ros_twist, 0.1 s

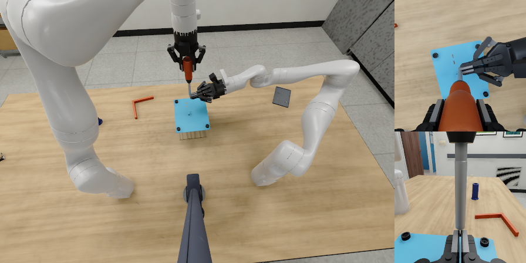R 427 -38 199, -13 97 -18, 99 14 0, 1. L 425 -13 377, 1 -1 -100, -15 -99 1, 37. Camera -96 -5 807, 47 -4 -88, -8 -100 0

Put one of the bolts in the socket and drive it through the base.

right_twist: {linear: {x: 0.000, y: -0.001, z: 0.000}, angular: {x: 0.00, y: 0.00, z: 0.00}}
right_gripper: {position: 0.000}
left_twist: {linear: {x: 0.006, y: 0.002, z: 0.007}, angular: {x: 0.02, y: 0.04, z: -0.68}}
left_gripper: {position: 0.000}
